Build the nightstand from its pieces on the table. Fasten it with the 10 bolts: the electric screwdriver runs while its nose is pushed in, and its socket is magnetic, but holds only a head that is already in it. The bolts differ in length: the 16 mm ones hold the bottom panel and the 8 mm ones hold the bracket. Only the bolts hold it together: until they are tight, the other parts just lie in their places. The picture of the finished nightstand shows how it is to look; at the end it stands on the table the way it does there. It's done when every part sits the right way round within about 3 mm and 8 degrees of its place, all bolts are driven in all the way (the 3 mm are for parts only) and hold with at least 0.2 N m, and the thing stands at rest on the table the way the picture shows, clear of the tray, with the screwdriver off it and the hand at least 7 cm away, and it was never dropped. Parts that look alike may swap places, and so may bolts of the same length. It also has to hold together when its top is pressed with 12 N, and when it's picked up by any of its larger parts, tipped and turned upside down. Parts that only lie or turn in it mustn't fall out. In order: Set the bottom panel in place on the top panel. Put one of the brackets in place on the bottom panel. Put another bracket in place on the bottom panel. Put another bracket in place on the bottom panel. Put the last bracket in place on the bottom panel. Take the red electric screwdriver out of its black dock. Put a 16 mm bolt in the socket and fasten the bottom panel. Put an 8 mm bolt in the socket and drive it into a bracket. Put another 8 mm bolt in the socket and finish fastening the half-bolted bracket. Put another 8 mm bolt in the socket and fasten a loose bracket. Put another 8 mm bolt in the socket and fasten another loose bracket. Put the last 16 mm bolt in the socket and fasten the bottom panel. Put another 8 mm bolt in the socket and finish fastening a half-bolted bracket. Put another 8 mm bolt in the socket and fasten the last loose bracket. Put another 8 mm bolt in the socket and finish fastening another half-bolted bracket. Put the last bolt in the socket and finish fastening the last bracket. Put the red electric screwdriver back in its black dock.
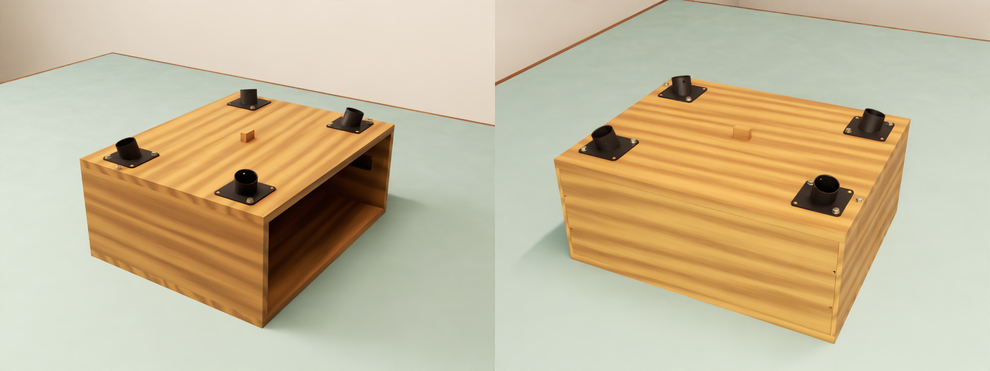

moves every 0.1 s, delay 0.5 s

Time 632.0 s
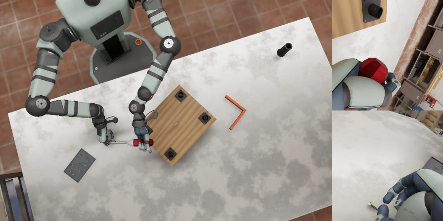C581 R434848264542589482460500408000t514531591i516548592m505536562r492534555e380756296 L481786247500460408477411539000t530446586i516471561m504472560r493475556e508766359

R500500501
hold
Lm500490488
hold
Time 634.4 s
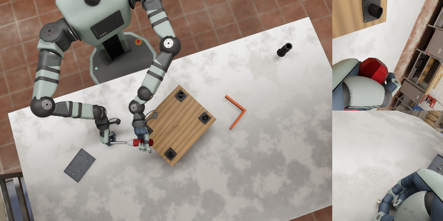C581 R436852264543589482460500408000t515534591i516545592m505536562r492534555e382758295 L481786247500460408477411539000t530446586i516471561m504472560r493475556e508766359

Rr500500498
Rm500501499
Rr500501498
hold
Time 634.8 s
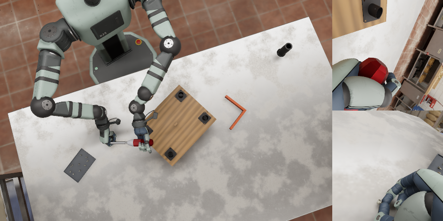C581 R436852264543589482460500408000t515534590i516544591m505536559r492534553e382758295 L481786247500460408477411539000t530446586i516471561m505472560r493475556e508766359

Lm500490487
hold
hold
hold
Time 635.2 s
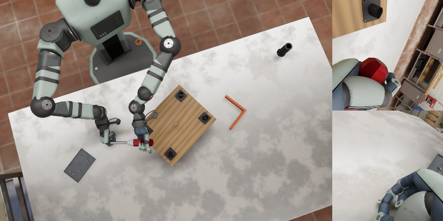C581 R436852264543589482460500408000t515534590i516544592m505537556r492534550e382758295 L481786247500460408477411539000t530446586i516471561m505472560r493475556e508766359

Lm499490487r498490486
hold
hold
Lr499490486
hold
hold
hold
Lm500490488
Lr500490486
hold
hold
Lm501490488
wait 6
L501498502
Ri500497499 L503498501m500490487
R500498502 L506498501
R500497502 L506498501500499500500
R501496501t501503498 L505498501
R501492501 L503498501500499500500m499490488r499490486
R500487501 L501499502
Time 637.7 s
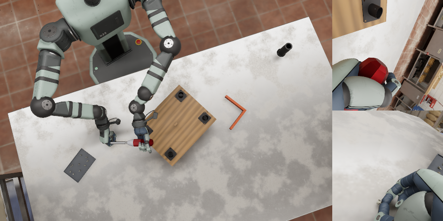C581 R436852264543589482460500408000t515534590i516544592m505537556r492535549e382758295 L481786247500460408477411539000t530446586i516471561m505472560r493475556e508766359

R500480501500499499500e489492502 L497500502501499500500
R501475499500498498500 L494500502
R501470498500497497500 L494499502500499501500
R501466497500496496500 L496499502
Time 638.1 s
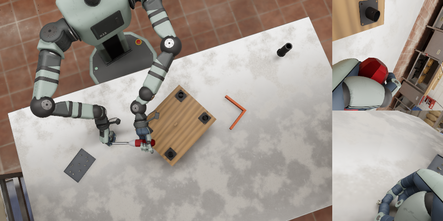C581 R436852264542589482460500408000t515534590i516544592m505537556r492535549e382758295 L483786246501460409477411539000t530446586i516471561m505472560r493475556e509766359

R501463496500495496500
R501461495500495496500
R502460495500495495500 Lm500490487
R502460495500494495500
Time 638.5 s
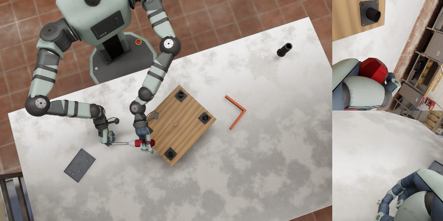C581 R436846263544588482461501408000t515533590i516544592m505537556r492535549e378754296 L483786246502460408476411538000t530446586i516471561m504472560r493475556e508766359

R502461495500494495500e475496512
R501463496500495495500 Lm501490488
R501469497500496496500
R501475498500496497500
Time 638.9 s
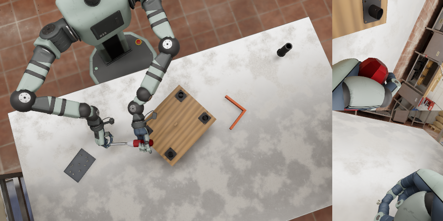C581 R436829261550585486468503405000t515533590i516544592m505537556r492535549e367747300 L481787246503460409476411539000t530446586i516471561m504472560r493475556e507766358

R501483499500497498500
R501489500500499498500
R500494501
hold
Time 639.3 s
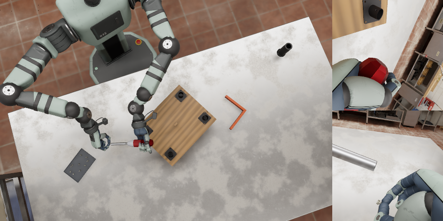C581 R437815259557582490475505403000t515533590i516544592m505537556r492535549e356744306 L481787246503460409476411539000t530446586i516471561m504472560r493475556e507767358

hold
Lm500490487
hold
hold
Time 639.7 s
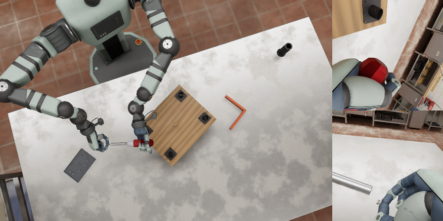C581 R437805258561579493480506402000t515533590i516544592m505537556r492535549e353743308 L481787246503460409476411539000t530446586i516471561m505472560r493475556e507767358

Lm499490488
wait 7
Lm500490488
hold
hold
Lm501490487
hold
hold
Li501491485
Ri501496498
Rt500503499
hold
Lm500490488
Ri500497498
hold
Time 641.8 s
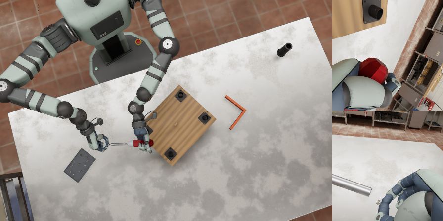C581 R437805258561579493480507402000t515533590i516544592m505537556r492535549e353743308 L481787246503460409476411539000t530446586i516471561m505472560r493475556e507767358

hold
Rt501504498
hold
hold
